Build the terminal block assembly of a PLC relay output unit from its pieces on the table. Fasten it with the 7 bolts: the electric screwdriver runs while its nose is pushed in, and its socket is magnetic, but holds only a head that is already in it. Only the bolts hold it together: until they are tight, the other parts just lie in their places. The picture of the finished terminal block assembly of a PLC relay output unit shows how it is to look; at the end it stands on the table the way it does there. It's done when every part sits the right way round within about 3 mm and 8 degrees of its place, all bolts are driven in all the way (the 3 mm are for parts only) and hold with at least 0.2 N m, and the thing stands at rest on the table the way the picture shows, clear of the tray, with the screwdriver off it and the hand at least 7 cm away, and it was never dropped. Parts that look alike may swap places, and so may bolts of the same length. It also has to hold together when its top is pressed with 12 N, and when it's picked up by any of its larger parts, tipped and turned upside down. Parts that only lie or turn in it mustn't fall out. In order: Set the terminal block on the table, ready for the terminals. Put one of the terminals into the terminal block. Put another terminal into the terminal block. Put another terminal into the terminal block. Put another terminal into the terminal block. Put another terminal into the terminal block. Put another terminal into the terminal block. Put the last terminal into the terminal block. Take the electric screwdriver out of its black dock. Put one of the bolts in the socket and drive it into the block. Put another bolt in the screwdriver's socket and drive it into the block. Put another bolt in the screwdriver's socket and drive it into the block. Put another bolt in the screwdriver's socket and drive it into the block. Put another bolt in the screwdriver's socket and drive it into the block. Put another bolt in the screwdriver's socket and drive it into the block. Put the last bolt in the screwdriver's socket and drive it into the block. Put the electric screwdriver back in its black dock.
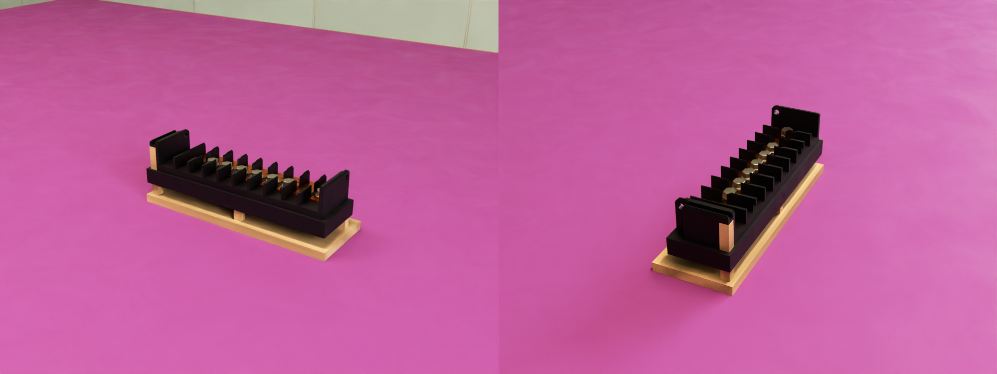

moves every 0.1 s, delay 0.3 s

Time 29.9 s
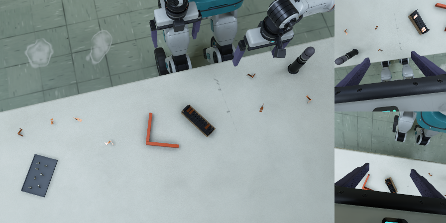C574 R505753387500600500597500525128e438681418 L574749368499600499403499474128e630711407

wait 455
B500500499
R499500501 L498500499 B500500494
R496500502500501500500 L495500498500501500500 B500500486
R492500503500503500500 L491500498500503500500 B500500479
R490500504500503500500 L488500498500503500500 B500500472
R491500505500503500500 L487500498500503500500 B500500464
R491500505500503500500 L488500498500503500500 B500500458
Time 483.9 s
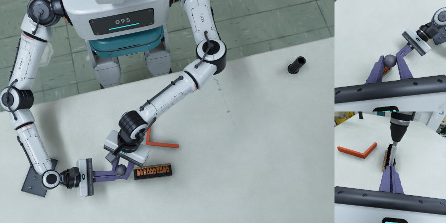C574 R460808276589544511513500401003e371763335 L463771273476588459410496543035e531712351

R501497500 L501503500
L501503501
L501503501
L500503501
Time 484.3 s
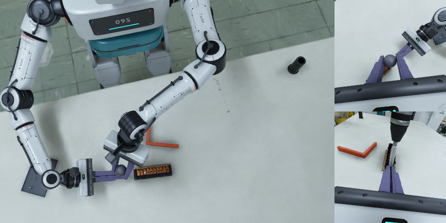C574 R460808275589544511513500401003e371763335 L463771272476588460410495543035e531712351

L499504500
L499505500
L499505500
L500504500
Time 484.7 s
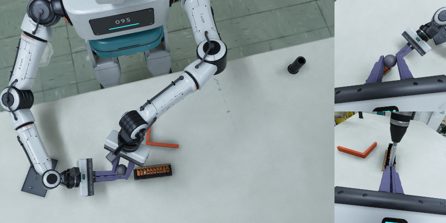C574 R461808276589545511513500401002e371763335 L463772273476588459410496543035e531712351

hold
L501503501
hold
L500502501
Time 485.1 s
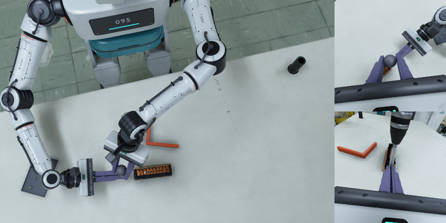C574 R461808275589545511513500401002e371763335 L463772272476588459410496543035e531713351

L499500501
L499499501
L499499501
L500499500
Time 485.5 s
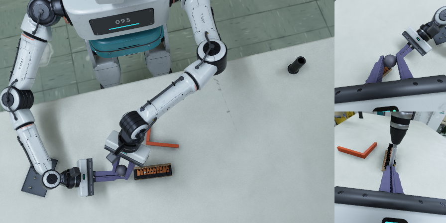C574 R461808276589544511513500401002e371763335 L463772272476588459410496543035e532713351

hold
L500499500
hold
hold
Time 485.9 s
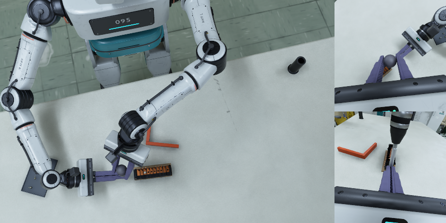C574 R461808275589544511513499401002e371763335 L463772272476588459410496543035e531713351

hold
hold
hold
hold
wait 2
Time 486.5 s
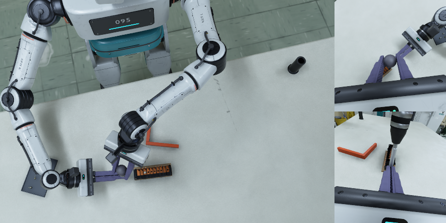C574 R461808275589544511513499401002e371763335 L463772272476588459410496543035e531713351

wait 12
R500501500500500500514
R500501500500500500510
hold
hold
R500499500500500500538
L500497501
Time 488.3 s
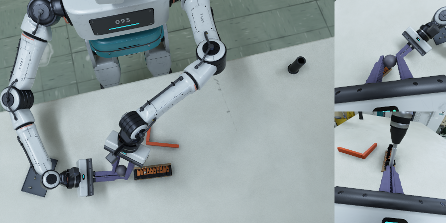C574 R461808275589544511513500401014e371763335 L463772272476588460410495543035e531713351

R499499500 L500496501
R499499500 L502494501
R500499500500500501500 L505493501
R504499501500500502500 L510493501500500499500e507493503
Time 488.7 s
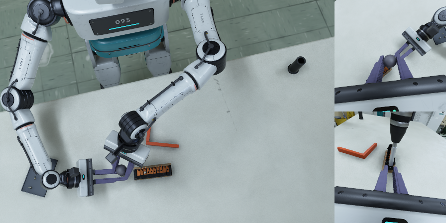C574 R460808275589544511513500401037e371763335 L463771273476588460410495543035e531712351

R509500502500500502500 L516495502
R516502503500500503500 L522498503500500499500
R521503503500500505500e506495494 L526500504
R523502503499500505500 L527502505501500499500
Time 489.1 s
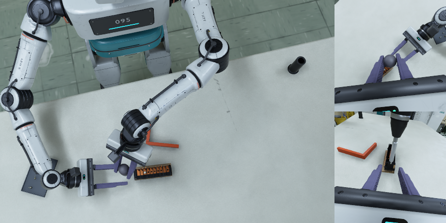C574 R463808276588546511513500401050e371762334 L468768273477588459410497543035e535710352

R522503503499500505500 L526503504e518498507
R521503503499500504500 L519505503500500499500
R521504503500500504500 L512506503500500499500
R517506501500500503500 L507508502
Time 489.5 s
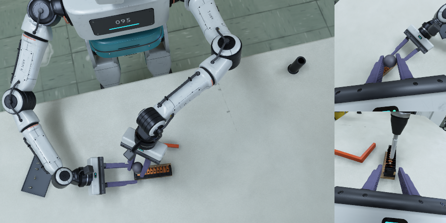C574 R472809277585552511513500401050e375760331 L479770275478589460410497543035e544710355

R513508501500500502494 L503509500
R510508500 L501508499
R509508500 L500505500
R507507501 L500502500
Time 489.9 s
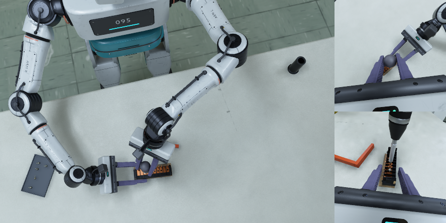C574 R480812278582556511513501401049e381760330 L482774275479589460410498543035e547712356

R504504500
R502502500
hold
hold
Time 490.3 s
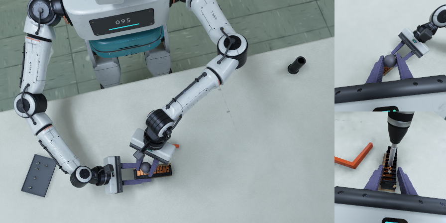C574 R483814278582556511513501401044e384762329 L482775275479589460410498543035e547713356

R501500501500500500497
hold
R500500500500500500507
R500500500500500500496
hold
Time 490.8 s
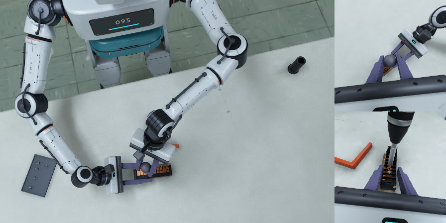C574 R483815278582556511513501401044e384762329 L482775275479589460410498543035e547713356

hold
hold
L500500500
hold
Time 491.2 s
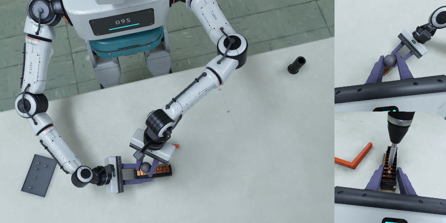C574 R483815278582556511513501401038e384762329 L482775275479589460410498543035e547713356

hold
hold
hold
hold
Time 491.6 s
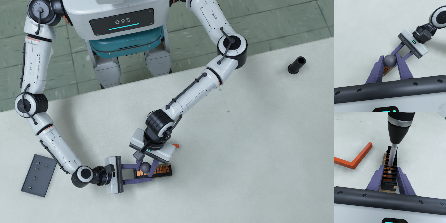C574 R483815278582556511513501401038e384762329 L482775275479589460410498543035e547713356

hold
hold
hold
hold
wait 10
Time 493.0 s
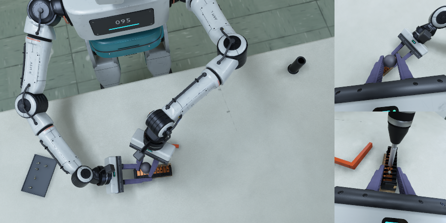C574 R483815278582556511513501401038e384762329 L482775275479589460410498543035e547713356

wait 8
R500500500500500500490
R500500500500500500490 L500500501
R500500500500500500490 L499501501499500499500
L499502501
L499502501
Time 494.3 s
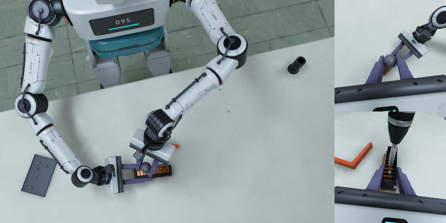C574 R483815278582556511513501401038e384762329 L482775275479589460410498543035e547713356

L500502501
L500502501
L500501500
hold
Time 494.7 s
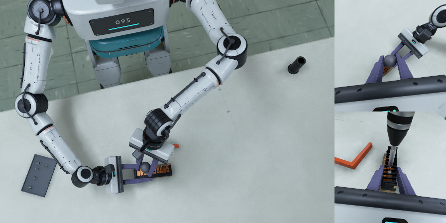C574 R483815278582556511513501401038e384762329 L482777275480589459410499543035e547713356

L500500500
hold
L500500501
L500500500
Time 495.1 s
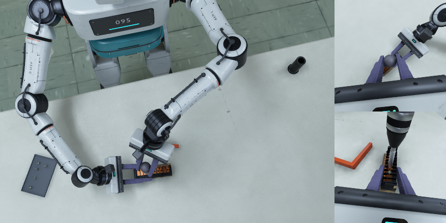C574 R483815278582556511513501401038e384762329 L482777275480589459410499543035e547714356

hold
L500500499
L500500500
L500501501
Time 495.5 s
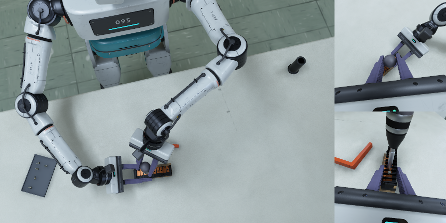C574 R483815278582556511513501401038e384762329 L482778275480589459410499543035e547714356

hold
L501501500
L500500499
hold
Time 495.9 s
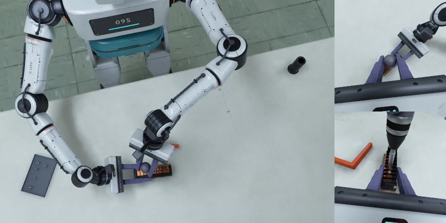C574 R483815278582556511513501401038e384762329 L482778276480589459410499543035e547714356

L500500500
hold
L501499502
L500499502
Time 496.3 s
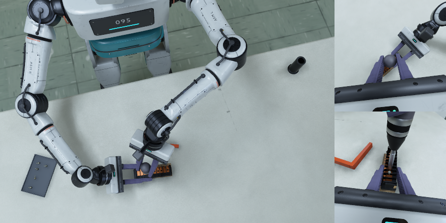C574 R483815278582556511513501401038e384762329 L482779275480589459410499543035e547714355

L499499500
hold
L500500499
L501500500
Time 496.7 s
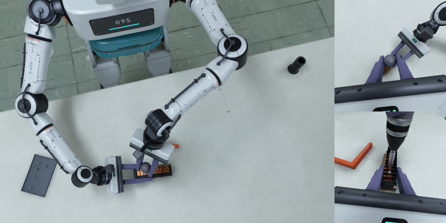C574 R483815278582556511513501401038e384762329 L482779275480589459410499543035e547714356

hold
L500500501
L500500501
hold
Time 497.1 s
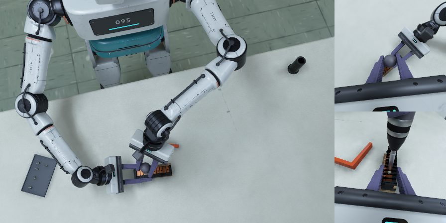C574 R483815278582556511513501401038e384762329 L482779275479589459410499543035e547715355

hold
hold
hold
hold
hold
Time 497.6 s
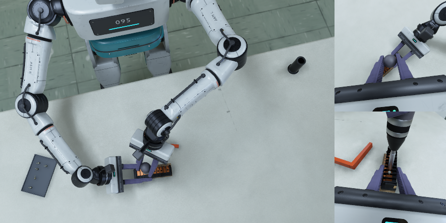C574 R483815278582556511513501401038e384762329 L482779275480589459410499543035e547714356

L500501501
L500503501
L500504500
L500505500
L500505501
L500506501
hold
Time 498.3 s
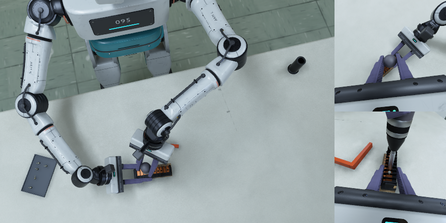C574 R483815278582556511513501401038e385762329 L482779275480589459410499543035e547715355

hold
L500506501
hold
L500506501
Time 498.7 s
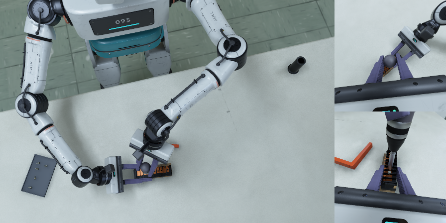C574 R483815278582556511513501401038e385762329 L482780275480589459410499543035e547715355

hold
L501506500
hold
hold
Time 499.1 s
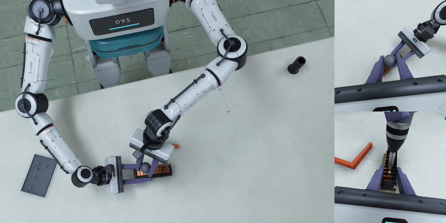C574 R483815278582556511513501401038e385762329 L482780275480589459410499543035e547715355

hold
hold
hold
hold
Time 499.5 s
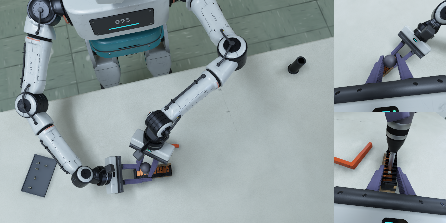C574 R483815278582556511513501401038e385762329 L482780275479589459410499543035e547715355

hold
hold
hold
hold
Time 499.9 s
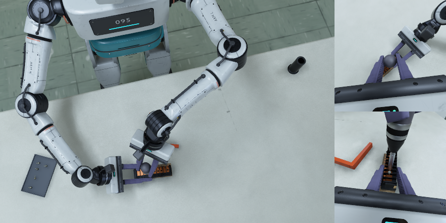C574 R483815278582556511513501401038e385762329 L482780275479589459410499543035e547715355

hold
hold
hold
hold
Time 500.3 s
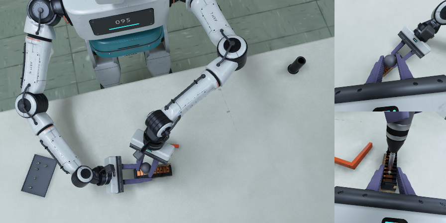C574 R483815278582556511513501401038e384762329 L482780275479589459410499543035e547715355

hold
L500505500
L499504501
hold
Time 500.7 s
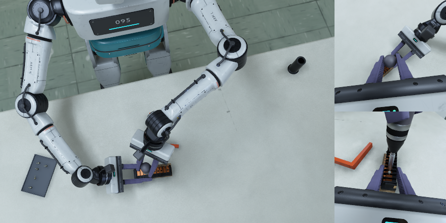C574 R483815278582556511513501401038e384762329 L482780275479589459409499542035e547715355

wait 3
R500501500 L500503501
R500502500 L500501501
L500499500
R500503500 L500498500
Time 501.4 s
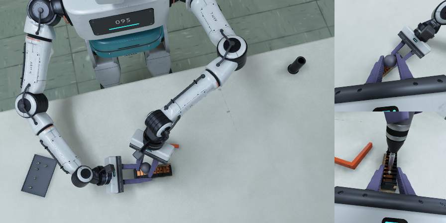C574 R483815278582556511513501401038e384762329 L482780275480589459410499543035e547715355

L500494501
L499490501
L499485501
L500486500
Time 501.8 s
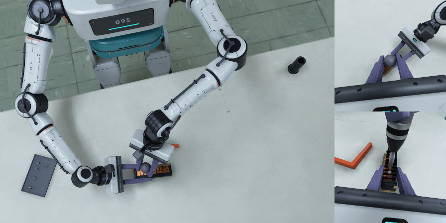C574 R483815278582556511513501401038e384762329 L482780275480589459410499543035e547715355

R499502500 L500489499e499492501
L500493499
R500501500 L500496499
hold
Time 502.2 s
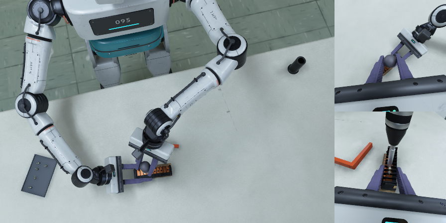C574 R483815278582556511513501401038e385762329 L482774276480589459410499543035e547712356

hold
hold
hold
hold
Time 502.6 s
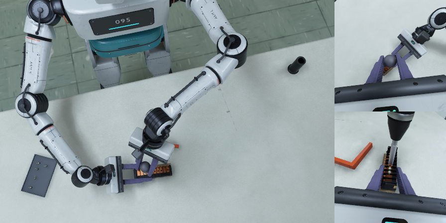C574 R483815278582556511513501401038e385762330 L482773275480589459410499543035e546712356

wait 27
R499501500500500500516
hold
hold
hold
hold
hold
R500498500
R498496500
R495493500
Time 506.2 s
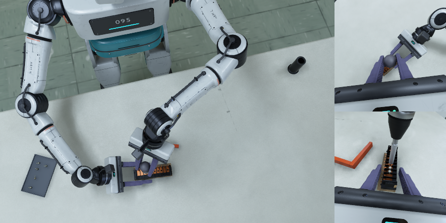C574 R483815278582556511513501401054e385762330 L482773275480589459410499543035e546712356

R490488499
R486483499500500500460
R481479498500500501460 L499497500
R477478498500500502460e479484500 L497495500
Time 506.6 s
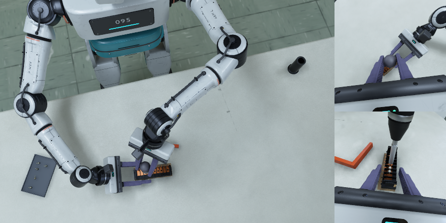C574 R481813278582556511513501401054e382761330 L482773275480589459410499543035e546712356

R471482500500500505500 L493492500
R465487501501500508500 L490491499
R459492501501499511474 L485491498
R455496502501499513500 L480492498
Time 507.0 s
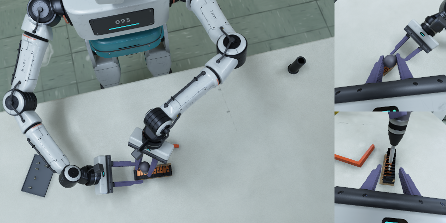C574 R472804277581558510512501401049e372754330 L481772275480589460410499543035e545711355

R453498502502501514500 L477492497
R452498501502501515500e484479504 L476493497e478495495
R451500501501501516500 L477494497500500501500
R450501502501502516500 L479494497
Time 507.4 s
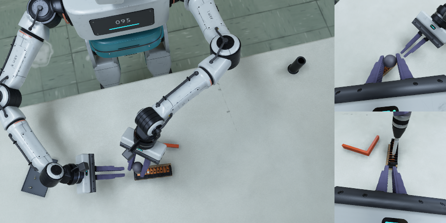C574 R451801278567573511511505401012e363747332 L472768274480589460410499543035e538710353

R449502503502503516500 L484495498
R448502503501504517500 L489496499
R449503503501504517500 L495497499
R449504503501504517500e489487507 L498498499
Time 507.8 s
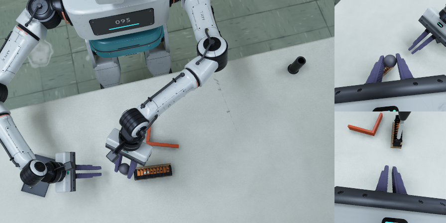C574 R431801278551585511507508401012e356739335 L464767273479589460410498543035e529709352

R450505504500505517500
R450506505500506517500
R450507505500506517500
R450507504499506517500
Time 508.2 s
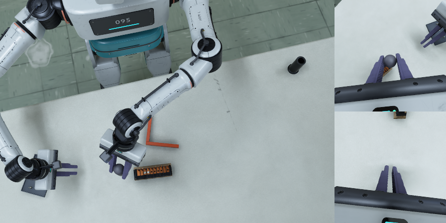C574 R409802280528596509498510400012e350734339 L461766272479589460410498543035e527710351

R451508504499507517500
R454507504499507516500
R461509503499506514500e495497505
R469511502499505511500
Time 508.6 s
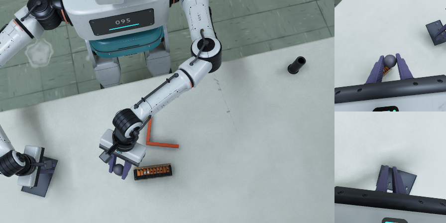C574 R386806281503600506486506401012e346733342 L461766272479589460410498543035e527709351

R480510501499503507500
R490509502
R497505501500500501500
R499502500
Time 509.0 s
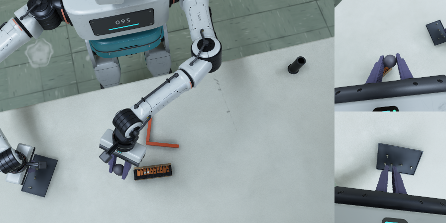C574 R370810283484599505476501403012e344733344 L461766272479589460410498543035e527709351

hold
hold
hold
hold
